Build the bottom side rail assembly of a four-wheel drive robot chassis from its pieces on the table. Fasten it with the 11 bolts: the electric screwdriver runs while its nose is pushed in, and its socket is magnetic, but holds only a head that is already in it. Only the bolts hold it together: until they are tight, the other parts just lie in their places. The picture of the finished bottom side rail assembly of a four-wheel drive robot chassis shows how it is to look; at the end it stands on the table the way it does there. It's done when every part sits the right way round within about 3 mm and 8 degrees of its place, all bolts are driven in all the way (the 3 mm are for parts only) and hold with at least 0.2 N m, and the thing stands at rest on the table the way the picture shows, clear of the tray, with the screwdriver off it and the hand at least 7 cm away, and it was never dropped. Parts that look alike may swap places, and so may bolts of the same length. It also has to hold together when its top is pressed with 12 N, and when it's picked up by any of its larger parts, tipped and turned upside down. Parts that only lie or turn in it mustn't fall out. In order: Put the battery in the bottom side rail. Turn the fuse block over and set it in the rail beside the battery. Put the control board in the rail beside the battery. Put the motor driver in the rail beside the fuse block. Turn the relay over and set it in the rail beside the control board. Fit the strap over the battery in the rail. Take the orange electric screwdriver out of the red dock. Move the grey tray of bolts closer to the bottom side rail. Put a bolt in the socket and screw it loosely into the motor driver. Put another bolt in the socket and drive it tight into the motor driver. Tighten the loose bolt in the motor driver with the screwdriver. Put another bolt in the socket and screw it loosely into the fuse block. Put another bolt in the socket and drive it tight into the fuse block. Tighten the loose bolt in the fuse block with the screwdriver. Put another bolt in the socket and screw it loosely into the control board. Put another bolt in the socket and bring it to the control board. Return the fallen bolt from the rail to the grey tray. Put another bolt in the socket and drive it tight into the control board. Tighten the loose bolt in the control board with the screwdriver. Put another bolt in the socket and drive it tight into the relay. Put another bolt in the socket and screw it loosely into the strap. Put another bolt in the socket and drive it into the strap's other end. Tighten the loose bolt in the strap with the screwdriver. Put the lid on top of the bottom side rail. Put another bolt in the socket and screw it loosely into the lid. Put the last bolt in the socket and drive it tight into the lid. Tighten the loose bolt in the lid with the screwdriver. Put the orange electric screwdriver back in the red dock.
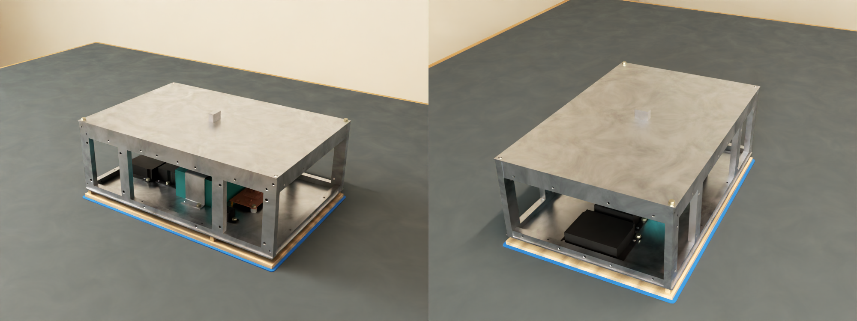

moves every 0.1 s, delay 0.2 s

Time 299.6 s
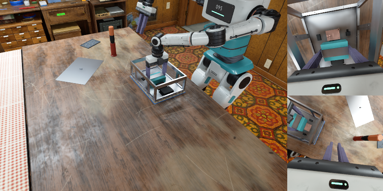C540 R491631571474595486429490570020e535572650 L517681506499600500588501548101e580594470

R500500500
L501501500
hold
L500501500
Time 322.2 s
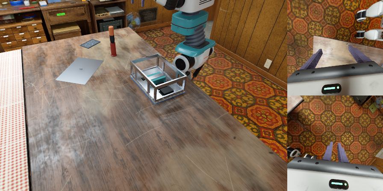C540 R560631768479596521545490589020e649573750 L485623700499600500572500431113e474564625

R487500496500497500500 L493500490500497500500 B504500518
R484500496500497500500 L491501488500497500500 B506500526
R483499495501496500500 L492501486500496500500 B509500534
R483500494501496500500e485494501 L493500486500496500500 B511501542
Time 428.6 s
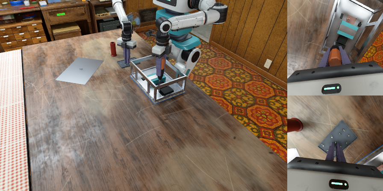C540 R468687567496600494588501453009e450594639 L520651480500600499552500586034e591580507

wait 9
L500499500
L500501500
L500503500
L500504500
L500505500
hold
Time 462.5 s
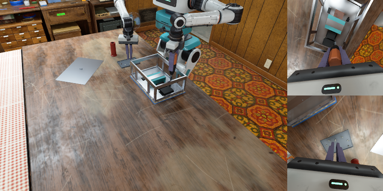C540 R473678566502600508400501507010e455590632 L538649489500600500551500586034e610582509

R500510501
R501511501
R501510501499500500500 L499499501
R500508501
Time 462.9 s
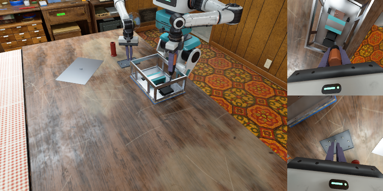C540 R473681567502600508400501507010e455592631 L537650489500600500551500586034e610582509

R500506502 L500499500
R500505501
R499504501 L501499500500500501500
R499503500
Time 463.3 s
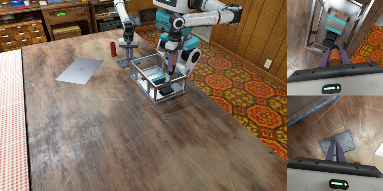C540 R473685567502600507400501507010e455594632 L537650489500600500551500586034e610582509

R500502500 L501498501
R501502500
R500503501
R500503501 L499499500
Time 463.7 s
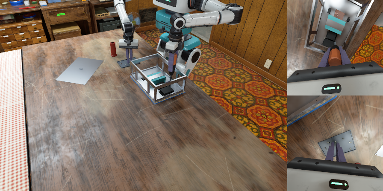C540 R473686567502600507400501507010e455595632 L537650490500600499551501586034e611582509

R500503501 L499500500
L499501500
R500503501
hold
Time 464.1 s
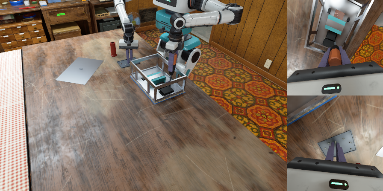C540 R473687567501600507400501507010e455595632 L537651490500600499551501586034e610582509

hold
hold
hold
hold
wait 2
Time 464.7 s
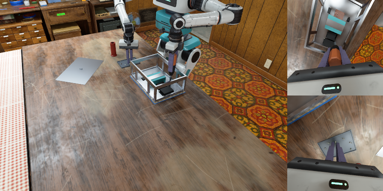C540 R473687567501600507400501507010e455595632 L537651490500600499551501586034e610582509

L500499500
hold
hold
hold
hold
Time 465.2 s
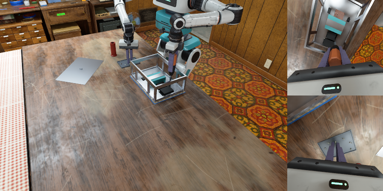C540 R473687567501600507400501507010e455595632 L537651490500600499551501586034e610582509

L500500500
L499503500
L499505500
L500506500
L500506500
hold
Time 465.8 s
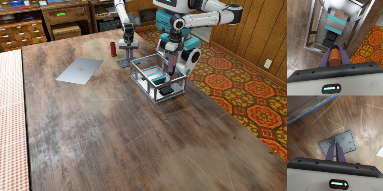C540 R473687567501600506400501507010e455595632 L537652490500600499551501586034e610582509

hold
L499504500
hold
hold
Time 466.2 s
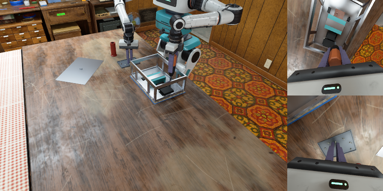C540 R473687567501600506400501507010e455595632 L537652490500600499551501586034e610582509

hold
L500504500e502510500
L500505500
R500503501501500500490
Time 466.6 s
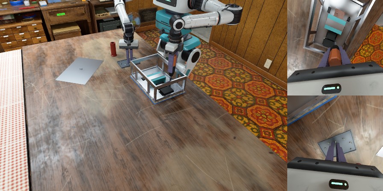C540 R473687567501600506400501507010e455595632 L537652490500600499551501586034e610584509

hold
L499505500
hold
L499506500
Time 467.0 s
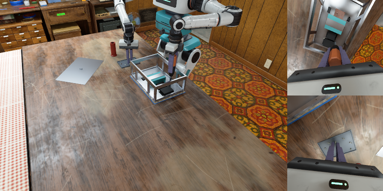C540 R473687567502600507400501507003e455595632 L537652490500600499551501586034e610585509

hold
hold
hold
L500505500
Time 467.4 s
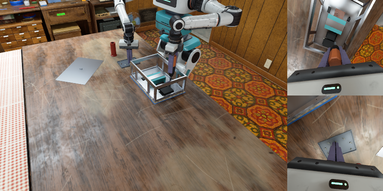C540 R473687568502600507400501507002e455595632 L537653490500600499551501586034e610585509

hold
hold
L499506500
hold
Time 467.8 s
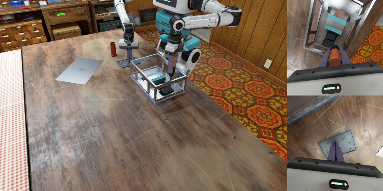C540 R473687568502600507400501507002e455595632 L537653490500600499551501586034e610585509

hold
hold
hold
hold
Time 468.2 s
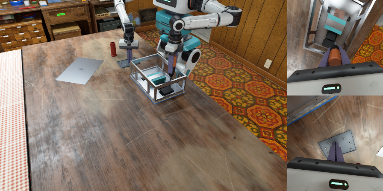C540 R473687568502600507400501507002e455595632 L537653490500600499551501586034e610585509

hold
L500505500
L500506500
hold
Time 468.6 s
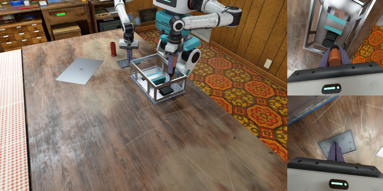C540 R473687568502600507400501507002e455595632 L537653490500600499551501586034e610585509

hold
hold
hold
hold
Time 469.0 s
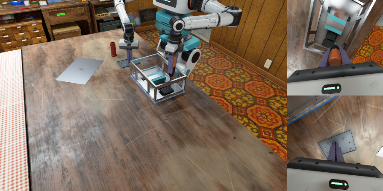C540 R473687568502600506400501507002e455595632 L537653490500600499551501586034e610585509

hold
L499507500
hold
hold
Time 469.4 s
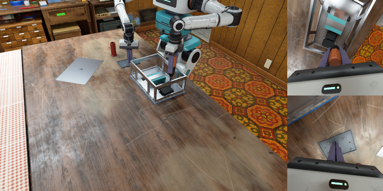C540 R473687568502600507400501507002e455595632 L537653490500600499551501586034e610585509

L500507500
hold
hold
hold
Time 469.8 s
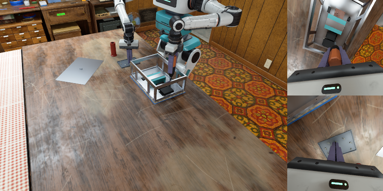C540 R473687568502600506400501507002e455595632 L537653490500600499551501586034e610585509

hold
hold
hold
hold
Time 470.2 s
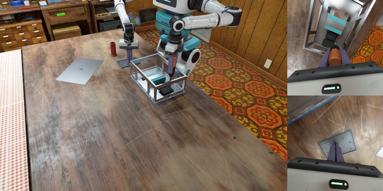C540 R473687568502600506400501507002e455595632 L537653490500600499551501586034e610585509

hold
hold
hold
hold
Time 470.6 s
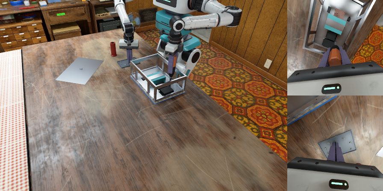C540 R473687568502600506400501507002e455595632 L537653490500600499551501586034e610585509

hold
hold
hold
hold
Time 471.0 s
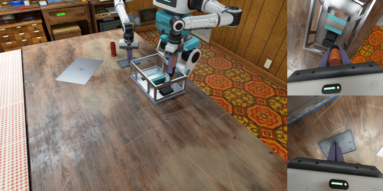C540 R473687568502600506400501507002e455595632 L537653490500600499551501586034e610585509

hold
hold
hold
hold
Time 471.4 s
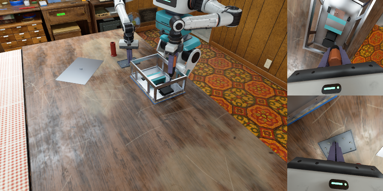C540 R473687568502600506400501507002e455595632 L537653490500600499551501586034e610585509

hold
hold
hold
hold
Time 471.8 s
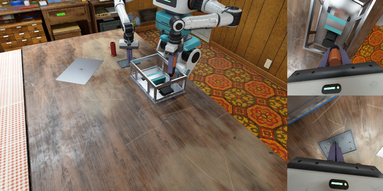C540 R473687568502600506400501507002e455595632 L537653490500600499551501586034e610585509

hold
hold
hold
hold
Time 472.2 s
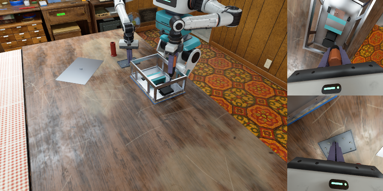C540 R473687568502600506400501507002e455595632 L537653490500600499551501586034e610585509

hold
hold
hold
hold
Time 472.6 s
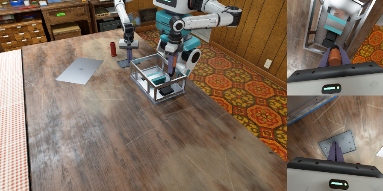C540 R473687568502600506400501507002e455595632 L537653490500600499551501586034e610585509

hold
hold
hold
hold
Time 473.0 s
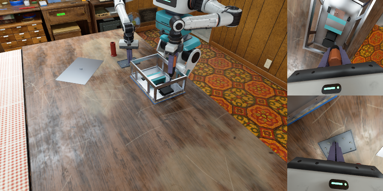C540 R473687568502600506400501507002e455595632 L537653490500600499551501586034e610585509

R499499500 L500504500
R500494500 L499501500
R501484498499499499500 L500497501
R501476497497498498500 L500493501
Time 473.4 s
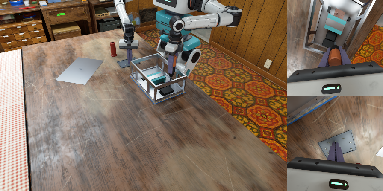C540 R473687568501600507400501507002e455595632 L537653489500600499551501586034e610585509

R505470491490492495500 L500490501
R510467486482486491500 L499484500
R516466487476483489500 L493483496
R522466492473482490500 L483484491
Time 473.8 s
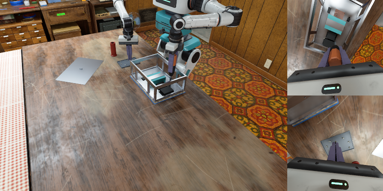C540 R475676565506600496400506498002e449590640 L537650490500600500551501586034e611584509

R527467500472482492500 L472490485
R530467508472483494500 L465496481
R529471513476486495500 L469502483
R525476514481489497500 L477505487
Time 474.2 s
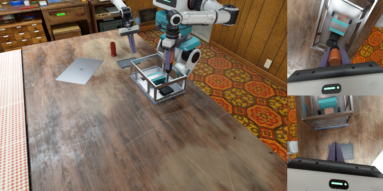C540 R485661563524589462406511467002e441592661 L528645485500600500551500586034e598582507

R518483511487493498500 L487507492498501500500
R512489508492496499500 L496508497
R506495504496498499500 L500506500
R502499502
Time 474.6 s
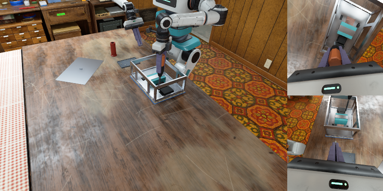C540 R494651568533576444412504452002e439594674 L520648480500600499552501585034e590583507

hold
hold
hold
hold
hold
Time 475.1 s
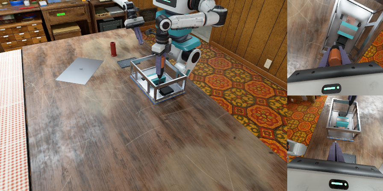C540 R495650569535575443413503451002e439595675 L520649480500600499552501585034e591583507

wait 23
L500499500
L501501501
L501502501
L501502501
L501501501
L501500501
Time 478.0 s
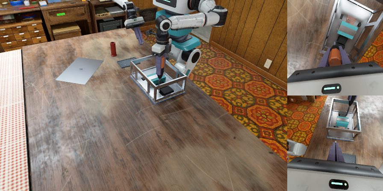C540 R495650569535575443413503451002e439595675 L520650480500600499552501585034e591584507

hold
hold
hold
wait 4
L500500500
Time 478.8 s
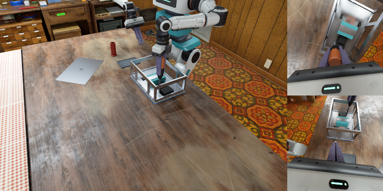C540 R495650569535575443413503451002e439595675 L520650481500600499552501585034e591584507

L500503500
L500505500
L500506501
L500507500
L500505500
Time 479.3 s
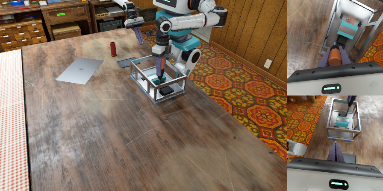C540 R495650569535575443413503451002e439595675 L520652481500600498552501585034e591584507

L500505500
hold
L500505500
L500506500
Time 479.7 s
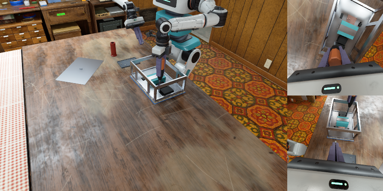C540 R495650569535575443413503451002e439595675 L520652481500600498552501585034e591585507

hold
L500506500
hold
L500506500
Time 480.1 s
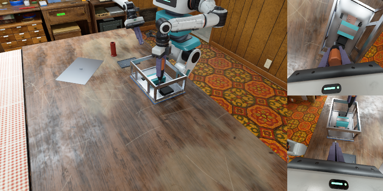C540 R495650569535575443413503451002e439595675 L520653481500600498552501585034e591585507

L500506500
L500507500
hold
hold
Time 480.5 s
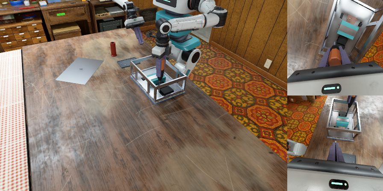C540 R495650569535574443413503451002e439595675 L520653481500600498552501585034e591585507

hold
hold
hold
hold
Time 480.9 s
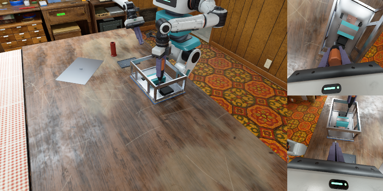C540 R495650569535574443413503451002e439595675 L520653481500600498552501585034e591585507

hold
L500506500e501521500
L500507500
hold
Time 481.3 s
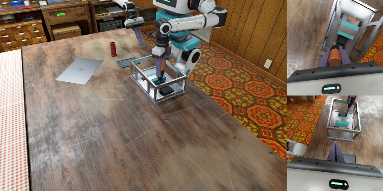C540 R495650569535574443413503451002e439595675 L520653481501600498552501585034e591585507

L500506500
hold
L500506500
L500507500
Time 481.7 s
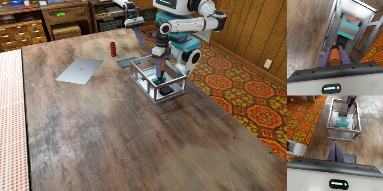C540 R495650569535575443413503451002e439596675 L520653481501600498552501585034e591590507

hold
hold
hold
hold
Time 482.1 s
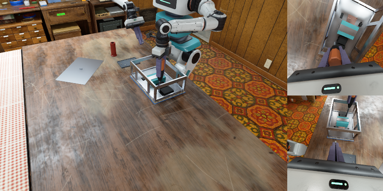C540 R495650569535574443413503451002e439596675 L520653481500600498552501585034e591590507

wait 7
L500505500
L500503501
L500501501
L500500500
L500501500
hold
L500505500
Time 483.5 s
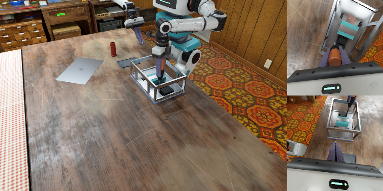C540 R495650569535575443413503451002e439596675 L520653481500600498552501585034e591590507

L500507500
L500508500
L500508500
hold
